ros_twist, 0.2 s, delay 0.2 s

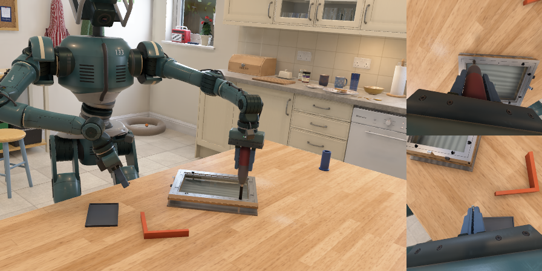R 468 -22 91, 12 45 -89, 99 -14 6, 2. L 624 333 166, 1 0 -100, -68 -73 0, 35. Base. Camera 1623 -395 614, -84 47 -28, 47 88 7

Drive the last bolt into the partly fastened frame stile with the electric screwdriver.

right_twist: {linear: {x: -0.013, y: 0.014, z: 0.009}, angular: {x: 0.09, y: 0.07, z: -0.26}}
right_gripper: {position: 0.000}
left_twist: {linear: {x: 0.001, y: -0.002, z: -0.004}, angular: {x: 0.00, y: 0.00, z: 0.00}}
left_gripper: {position: 0.001}
cmd_vel: {linear: {x: 0.000, y: 0.000}, angular: {z: 0.00}}
